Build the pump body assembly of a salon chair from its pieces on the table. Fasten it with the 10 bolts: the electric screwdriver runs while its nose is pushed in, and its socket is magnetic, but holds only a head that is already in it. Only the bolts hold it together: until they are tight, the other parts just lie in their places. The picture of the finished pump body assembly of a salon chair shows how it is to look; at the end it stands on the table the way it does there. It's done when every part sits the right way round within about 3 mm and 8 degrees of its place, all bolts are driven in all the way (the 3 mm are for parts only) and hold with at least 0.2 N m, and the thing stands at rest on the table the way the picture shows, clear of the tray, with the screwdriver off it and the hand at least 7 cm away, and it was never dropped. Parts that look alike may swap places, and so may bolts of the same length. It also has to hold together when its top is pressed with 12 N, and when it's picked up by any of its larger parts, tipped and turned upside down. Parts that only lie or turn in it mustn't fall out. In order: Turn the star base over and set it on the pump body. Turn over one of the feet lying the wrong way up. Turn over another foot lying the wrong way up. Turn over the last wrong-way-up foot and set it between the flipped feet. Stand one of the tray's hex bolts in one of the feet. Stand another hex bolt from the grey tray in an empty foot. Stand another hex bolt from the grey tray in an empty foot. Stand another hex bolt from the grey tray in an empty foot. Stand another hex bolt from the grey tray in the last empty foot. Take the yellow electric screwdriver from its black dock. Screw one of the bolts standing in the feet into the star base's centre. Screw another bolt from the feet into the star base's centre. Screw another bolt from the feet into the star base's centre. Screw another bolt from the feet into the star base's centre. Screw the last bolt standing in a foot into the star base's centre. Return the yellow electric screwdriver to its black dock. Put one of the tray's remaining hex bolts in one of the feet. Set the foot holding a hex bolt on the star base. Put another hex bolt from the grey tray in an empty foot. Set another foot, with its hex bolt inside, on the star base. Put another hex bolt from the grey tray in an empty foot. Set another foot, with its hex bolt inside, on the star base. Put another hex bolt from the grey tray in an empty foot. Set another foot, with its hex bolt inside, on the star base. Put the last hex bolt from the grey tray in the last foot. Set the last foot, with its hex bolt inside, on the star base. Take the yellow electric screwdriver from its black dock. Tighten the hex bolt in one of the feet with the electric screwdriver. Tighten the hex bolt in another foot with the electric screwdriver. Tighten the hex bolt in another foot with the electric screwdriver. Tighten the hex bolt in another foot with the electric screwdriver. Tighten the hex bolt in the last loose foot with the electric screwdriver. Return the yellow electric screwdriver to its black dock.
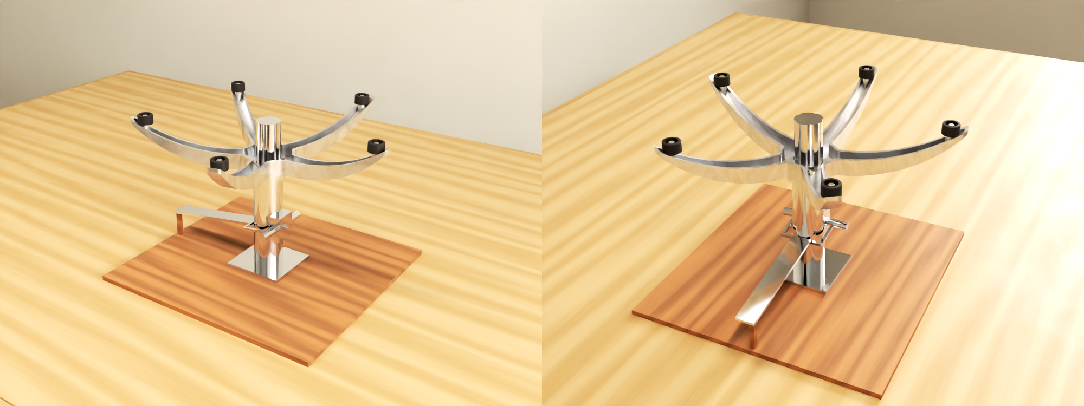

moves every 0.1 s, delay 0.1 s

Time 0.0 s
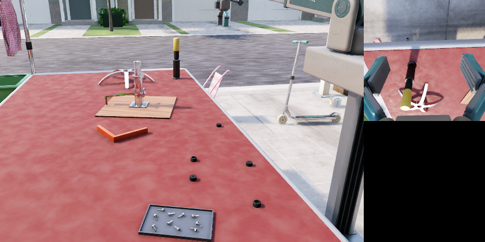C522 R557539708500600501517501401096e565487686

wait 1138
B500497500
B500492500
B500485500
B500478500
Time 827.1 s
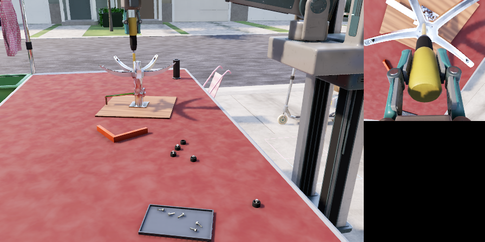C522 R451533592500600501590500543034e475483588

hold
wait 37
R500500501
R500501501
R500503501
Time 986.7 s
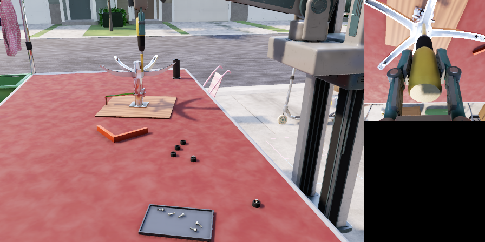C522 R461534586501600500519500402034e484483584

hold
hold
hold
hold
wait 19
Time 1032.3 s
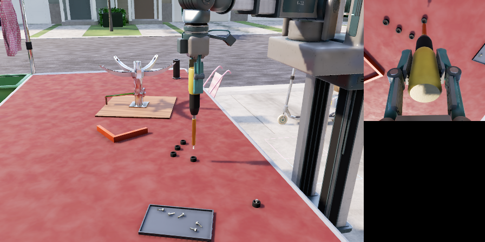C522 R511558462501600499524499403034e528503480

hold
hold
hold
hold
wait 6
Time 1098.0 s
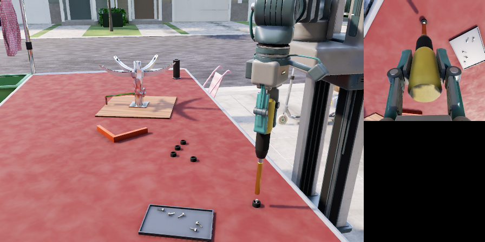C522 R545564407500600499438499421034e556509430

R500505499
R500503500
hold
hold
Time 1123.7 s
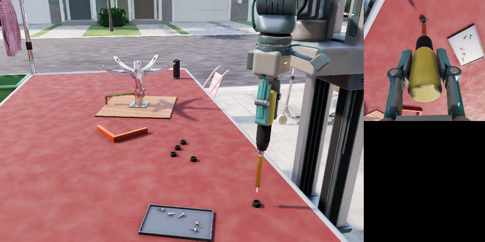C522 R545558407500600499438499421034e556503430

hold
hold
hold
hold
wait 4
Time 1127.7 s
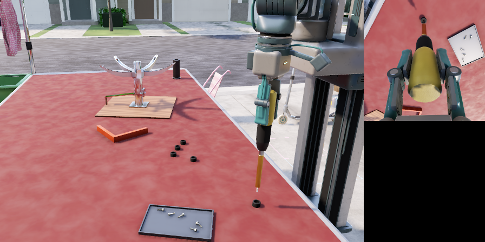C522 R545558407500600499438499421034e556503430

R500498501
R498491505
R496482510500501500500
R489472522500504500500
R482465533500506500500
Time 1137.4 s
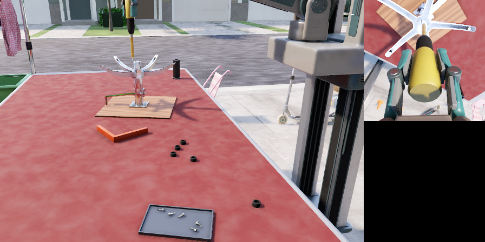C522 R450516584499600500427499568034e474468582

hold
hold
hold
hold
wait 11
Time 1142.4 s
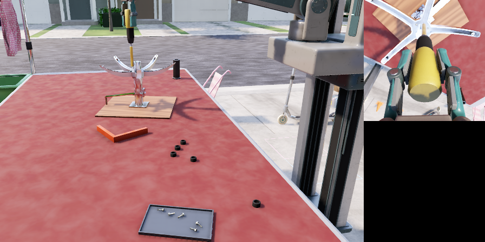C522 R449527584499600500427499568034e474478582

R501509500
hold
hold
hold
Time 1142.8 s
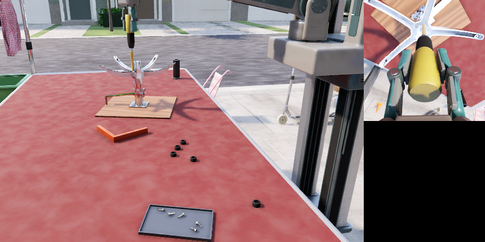C522 R449531584499600500427499568034e474480582

hold
hold
hold
hold
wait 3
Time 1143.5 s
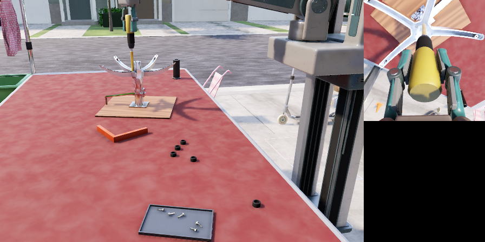C522 R449531584499600500427499568034e474480582

hold
hold
hold
hold
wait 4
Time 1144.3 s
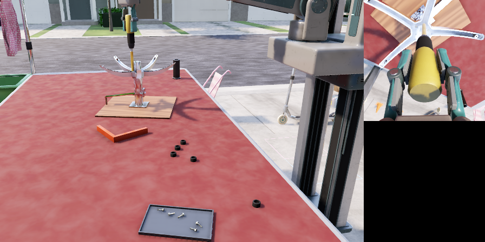C522 R449531584499600500427499568034e474480582

hold
hold
hold
hold
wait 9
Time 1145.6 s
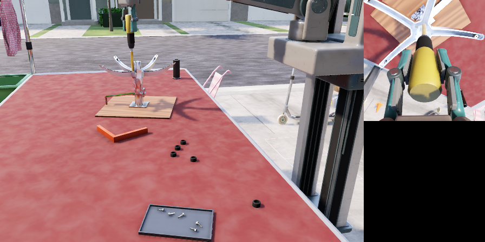C522 R449531584499600500427499568034e474480582

hold
hold
hold
hold
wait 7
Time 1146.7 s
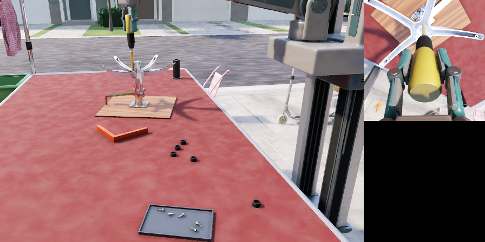C522 R449531584499600500427499568034e474480582

hold
hold
hold
hold
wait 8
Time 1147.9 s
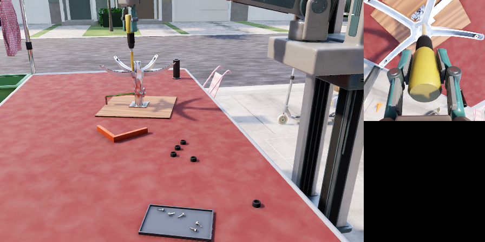C522 R449531584499600500427499568034e474480582

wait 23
R501499500
hold
hold
R501499500
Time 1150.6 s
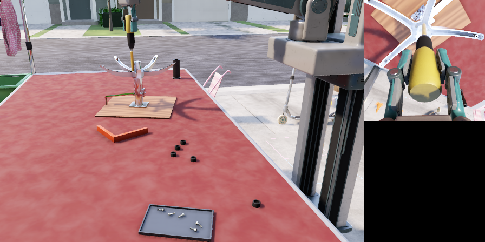C522 R449531584499600500427499568034e474480582

hold
hold
hold
hold
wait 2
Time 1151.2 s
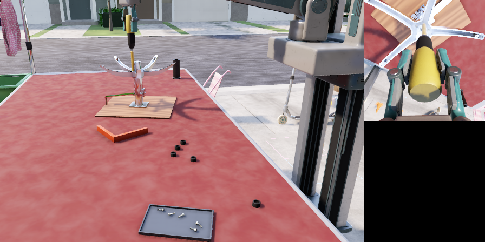C522 R449531584499600500427499568034e475480582

hold
hold
hold
hold
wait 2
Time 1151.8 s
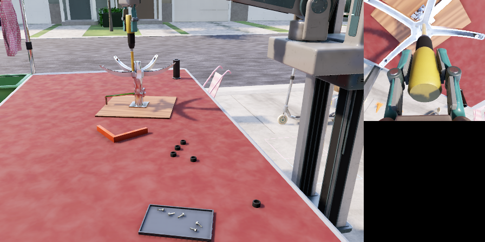C522 R449531584499600500427499568034e475480582

hold
hold
hold
hold
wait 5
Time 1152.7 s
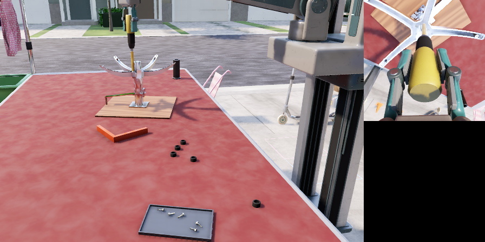C522 R449531584499600500427499568034e475480582

hold
hold
hold
hold
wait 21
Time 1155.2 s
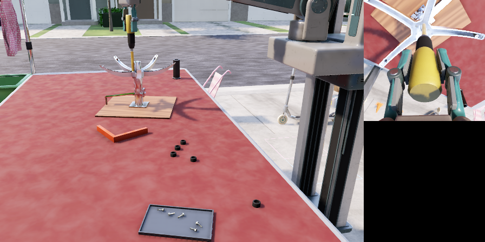C522 R449531584499600500427499568034e475480582

hold
hold
hold
hold
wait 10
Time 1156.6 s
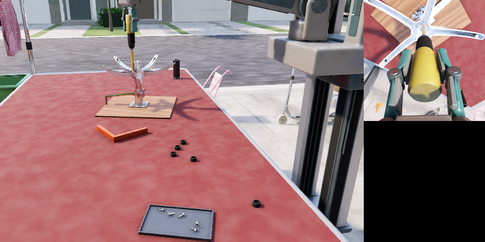C522 R449531584499600500427499568034e475480582

hold
hold
hold
hold
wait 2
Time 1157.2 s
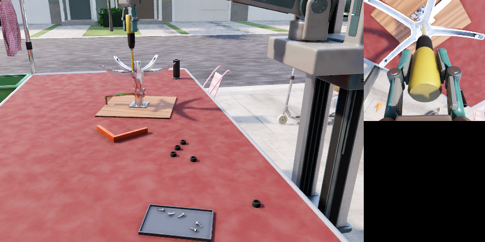C522 R449531584499600500427499568034e475480582

hold
hold
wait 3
R500500500
R500501500
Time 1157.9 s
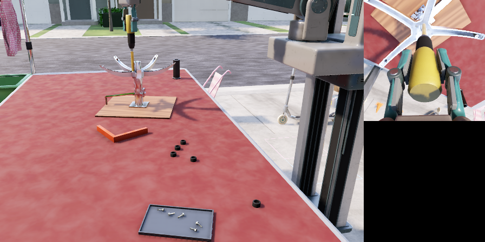C522 R449531584499600500427499568034e475480582

R500502500
R500502500
R500502500
R500503500
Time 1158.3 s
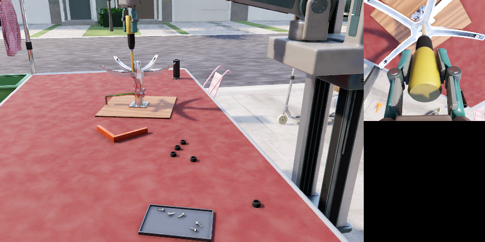C522 R449531584499600500427499568034e475481582

R500504500
R500505500
R500505500
R500504500
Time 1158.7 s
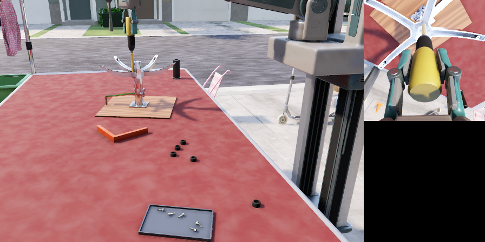C522 R449533584499600500427499568034e474482582

R500504500
R500499500
hold
hold
hold
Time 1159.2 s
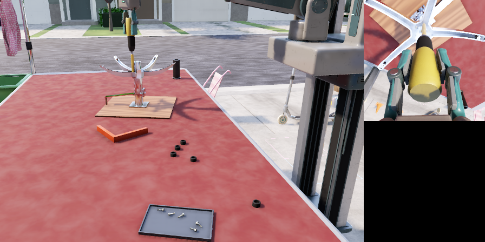C522 R449534584499600500427500568034e474483582

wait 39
R500500500
R500502500
R500504500
R500505500
hold
R500503500
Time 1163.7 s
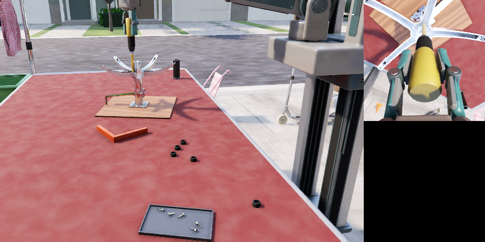C522 R449534584499600500427500568034e474483582

hold
hold
hold
R499503500
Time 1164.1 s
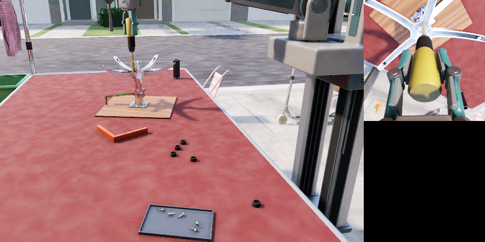C522 R449534584499600500427499568034e474483582

hold
hold
R500503500
hold
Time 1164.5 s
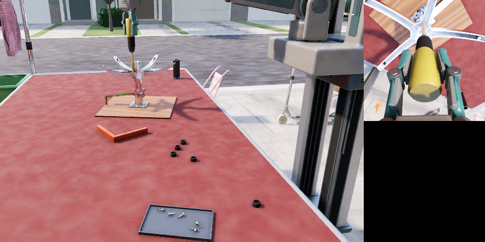C522 R449534584499600500427500568034e474483582

R500503500
hold
hold
R500503500
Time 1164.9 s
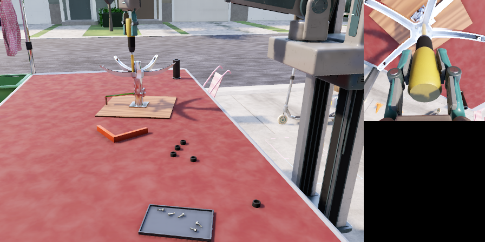C522 R449534584499600500427500568034e474483582

hold
R500503500
hold
R499503500
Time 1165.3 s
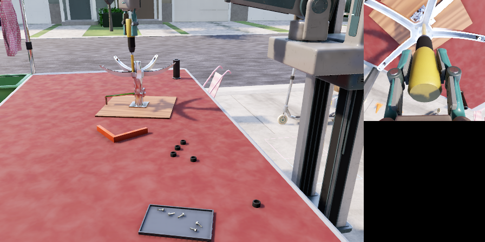C522 R449535584499600500427499568034e474484582

hold
hold
R500503500
hold
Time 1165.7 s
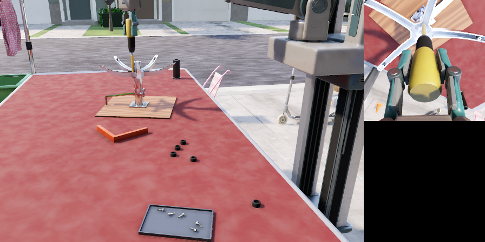C522 R449535584499600500427500568034e474484582

R500503500
hold
hold
R500503500
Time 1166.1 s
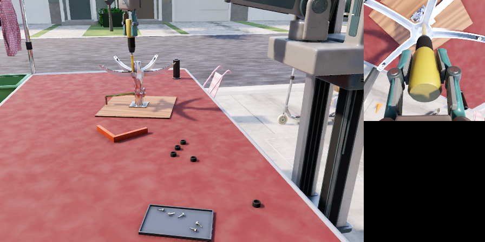C522 R449535584499600500427500568034e474484582

hold
R500503500
hold
R499503500
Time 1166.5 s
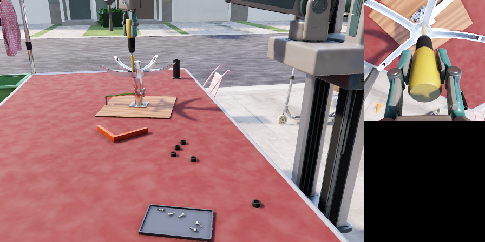C522 R449535584499600500427499568034e475484582

hold
hold
R500503500
R500503500
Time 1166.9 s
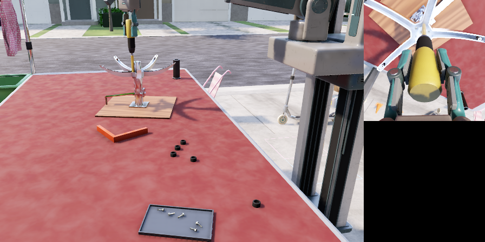C522 R449535584499600500427500568034e474484582

hold
hold
hold
hold
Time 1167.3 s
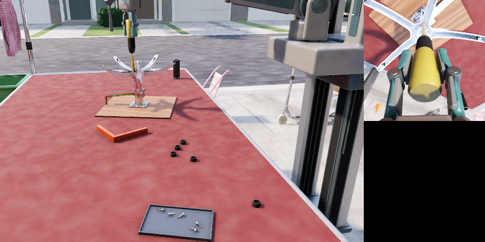C522 R449535584499600500427499568034e474484582

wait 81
R499502500
R499500500
R499497500
R500495500
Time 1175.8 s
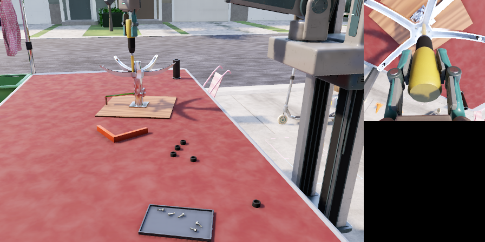C522 R449535584499600500427500568034e474484582

R500492500
R500486500
R499479499
R499474499
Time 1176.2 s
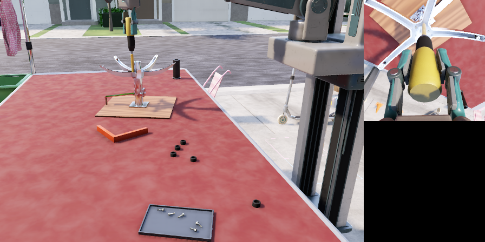C522 R449532584499600500427499568034e474482582

R498469498
R497464499
R499465503
R502470510
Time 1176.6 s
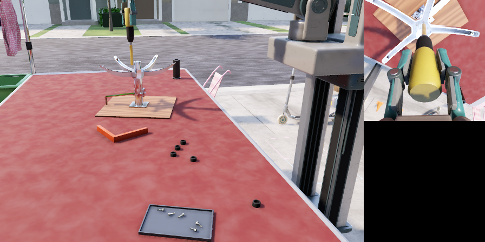C522 R449523584499600500427499568034e474475582

R508480524500501500500
R514489539500502500500
R519496553500504500500
R522500561500504500500
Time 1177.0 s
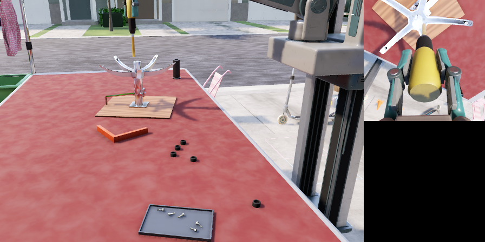C522 R451517591499600499428499569034e475468587

R524504565500505500500
R525506565500506500500
R525508565500507500500
R524508564500507500500
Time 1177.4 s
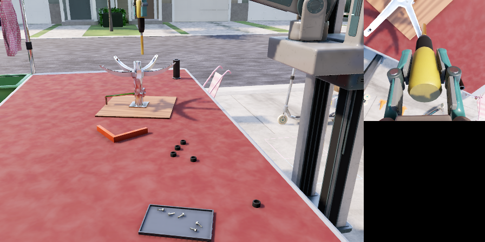C522 R458518612499600499432500573034e481469604

R524508563501507500500
R524508565501507500500
R524509565501508500500
R524510566500508500500
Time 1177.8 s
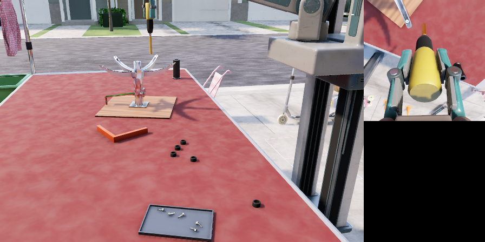C522 R465521632498600499438500578034e488472622

R523510565500508500500
R523509564500508500500
R522508563501509500500
R522508564501509500500
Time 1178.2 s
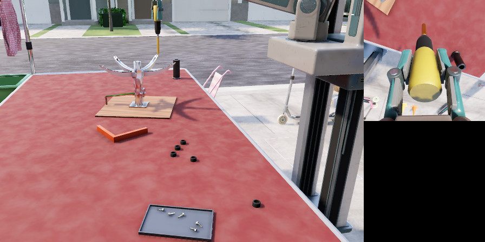C522 R473525656498600499446500584034e495475644

R522508565501508500500
R522509566500508500500
R523509565500507500500
R524509564500507500500
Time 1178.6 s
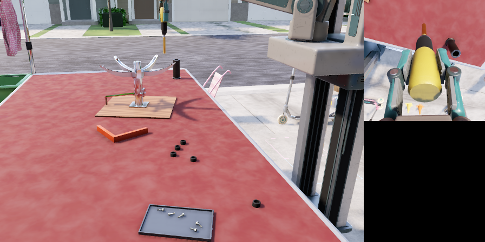C522 R480528677498600499454500589034e501477662

R524509563501507500500
R523510563501506500500
R520511563500505499500
R518512560500504499500
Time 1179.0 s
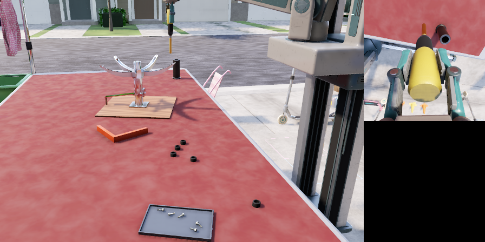C522 R487531697498600500460499592034e506480680

R518512554500504500500
R516511545501503500500
R513512532
R509514520
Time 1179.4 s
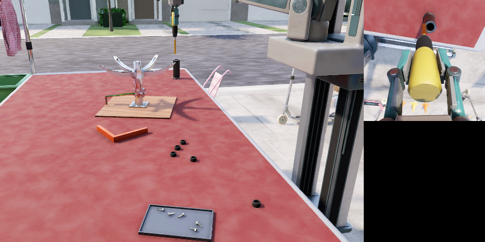C522 R491535711498600500463500593034e509483692

R506513511500501500500
hold
hold
hold
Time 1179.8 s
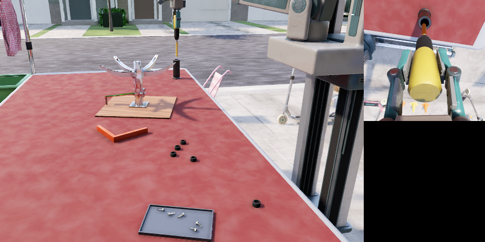C522 R493539715498600500464499593034e510487697

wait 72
R500501501
R499504502
R499512502
R499520501
